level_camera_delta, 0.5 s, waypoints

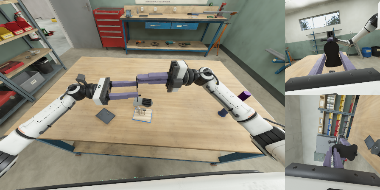R -8 248 303, -100 0 -6, 0 100 1, 8. L -32 302 301, 100 -2 6, 6 -1 -100, 59. Base. Head -4 49. Camera 590, 0 75 66, 100 0 0

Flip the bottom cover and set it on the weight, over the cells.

R500500500500500500518 L500500500500500500493 B500500500
